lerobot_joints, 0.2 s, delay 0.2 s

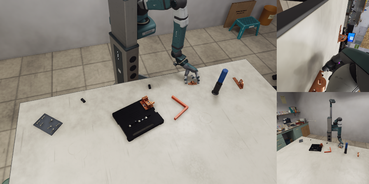R joints 79 59 119 -59 -67, 143 -546 14, -43 -68 -59, 85 -52 -2, 48, tips 15 4 125, 15 90 126, 6 43 74. Torso joints 636. Base. Camera -713 -1145 1047, 35 54 -76, 84 -55 0
{"j1.pos": 78.7, "j2.pos": 58.5, "j3.pos": 119.2, "j4.pos": -58.7, "j5.pos": -67.1, "grip.pos": 50, "thumb_x.pos": 15.1, "thumb_y.pos": 3.6, "thumb_z.pos": 124.5, "index_x.pos": 15.3, "index_y.pos": 90.0, "index_z.pos": 125.6, "middle_x.pos": 6.4, "middle_y.pos": 43.4, "middle_z.pos": 73.8, "t1.pos": 635.9, "forward.pos": 0.0, "left.pos": 0.0, "turn_left.pos": 0.0}

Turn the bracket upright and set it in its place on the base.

{"j1.pos": 78.8, "j2.pos": 53.9, "j3.pos": 121.8, "j4.pos": -56.7, "j5.pos": -67.1, "grip.pos": 50, "thumb_x.pos": 15.1, "thumb_y.pos": 3.7, "thumb_z.pos": 124.6, "index_x.pos": 15.4, "index_y.pos": 89.8, "index_z.pos": 125.6, "middle_x.pos": 6.4, "middle_y.pos": 43.6, "middle_z.pos": 73.7, "t1.pos": 636.0, "forward.pos": 0.2, "left.pos": 0.0, "turn_left.pos": 0.0}
